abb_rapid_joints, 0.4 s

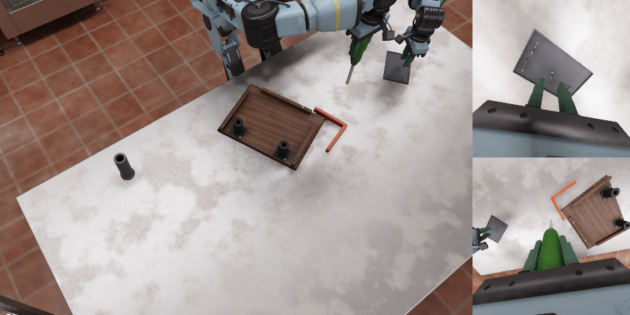R joints 135 12 -86 83 -74 99 -109, 502 -15 1075, -1 0 -100, 1 -100 0, 33. L joints 95 59 -79 101 -102 83 -78, 493 339 804, -1 -1 -100, -87 50 0, 26. Torso joints 394. Base. Camera 998 -805 1961, -39 28 -88, 57 82 1
T_ROB_R: MoveAbsJ [135.2,12.3,-86.3,82.5,-73.8,99.2,-108.5], vmax, fine, tool0;
T_ROB_R: g_MoveTo 33.0;
T_ROB_L: MoveAbsJ [95.1,59.1,-79.5,101.5,-102.5,83.4,-77.9], vmax, fine, tool0;
T_ROB_L: g_MoveTo 26.3;
Set_torso [393.7];
Set_base [0.0,0.0,0.0];

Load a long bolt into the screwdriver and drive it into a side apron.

T_ROB_R: MoveAbsJ [135.2,12.3,-86.3,82.5,-73.7,99.3,-108.5], vmax, fine, tool0;
T_ROB_R: g_MoveTo 0.0;
T_ROB_L: MoveAbsJ [94.4,59.1,-79.7,101.8,-103.6,82.8,-74.6], vmax, fine, tool0;
Set_base [0.0,-0.1,0.0];
